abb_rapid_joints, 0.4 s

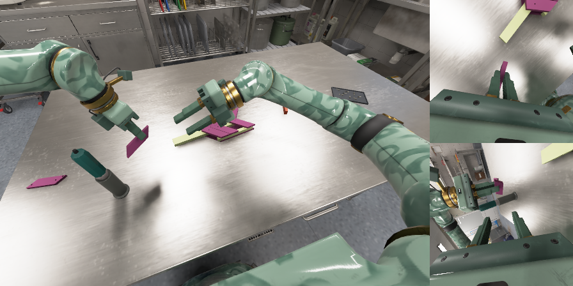R joints 66 44 -54 108 -87 63 27, 494 -46 190, 0 91 -42, 0 -42 -91, 46. L joints 120 27 -115 91 -85 71 -20, 548 83 139, -1 -26 -97, -82 -55 15, 8. Torso joints 228. Base. Head -18 52. Camera 186 -24 494, 58 -19 -79, -32 -95 0
T_ROB_R: MoveAbsJ [66.0,44.2,-54.0,108.4,-87.1,63.5,26.6], vmax, fine, tool0;
T_ROB_R: g_MoveTo 45.7;
T_ROB_L: MoveAbsJ [119.7,27.2,-114.7,91.5,-85.4,71.1,-20.0], vmax, fine, tool0;
T_ROB_L: g_MoveTo 8.0;
Set_torso [227.8];
Set_base [0.0,0.0,0.0];
Set_head [-18.4,51.9];

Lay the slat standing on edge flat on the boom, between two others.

T_ROB_R: MoveAbsJ [65.8,43.4,-54.3,108.4,-87.7,62.7,27.3], vmax, fine, tool0;
T_ROB_L: MoveAbsJ [120.4,25.4,-109.8,95.8,-82.7,66.7,29.1], vmax, fine, tool0;
T_ROB_L: g_MoveTo 0.2;
Set_base [0.0,0.2,0.0];
Set_head [-18.3,51.9];
